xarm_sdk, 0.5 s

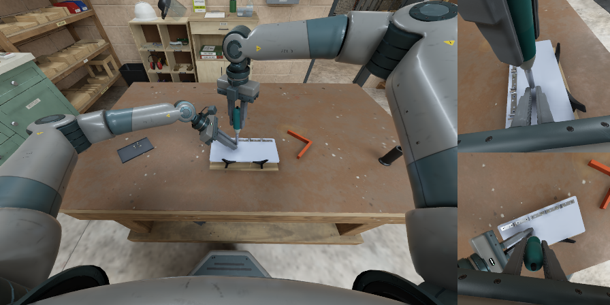R 603 -23 187, 0 -3 -100, -49 -87 3, 32. L 602 -12 61, 1 -71 -70, -100 -1 0, 10. Base. Camera 132 2 576, 64 1 -77, 2 -100 0
right.set_servo_cartesian([602.8, -22.6, 187.2, 178.4, -0.8, -29.6])
right.set_gripper_position(214)
left.set_servo_cartesian([602.2, -12.5, 60.6, -179.8, -45.2, -89.8])
left.set_gripper_position(69)
base.move(0.0, 0.0, 0.0)

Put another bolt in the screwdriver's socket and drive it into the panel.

right.set_servo_cartesian([613.8, -26.8, 209.5, 178.7, -0.4, -29.6])
right.set_gripper_position(2)
left.set_servo_cartesian([603.4, 11.8, 81.1, -180.1, -44.3, -89.4])
left.set_gripper_position(89)
base.move(0.0, -0.1, 0.0)
